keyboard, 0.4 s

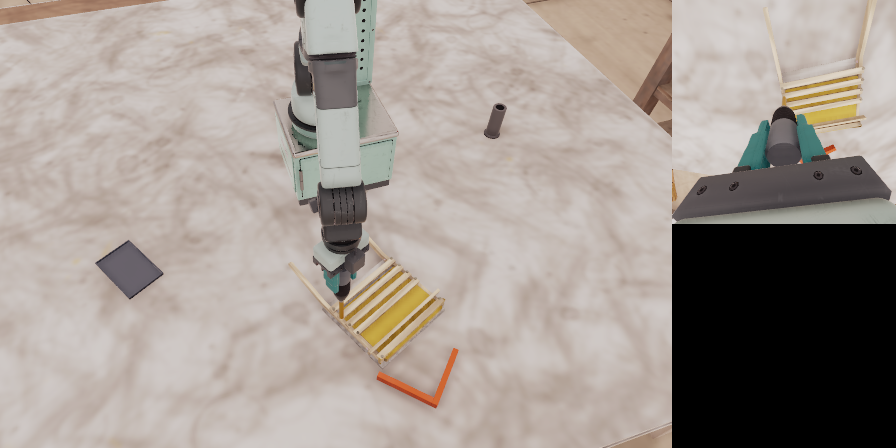R 11 815 515, 0 100 0, 74 0 67, 36. Camera 1010, 0 78 62, 100 0 0

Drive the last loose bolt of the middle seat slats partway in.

> a17 f1 w20 k7 l6 x36
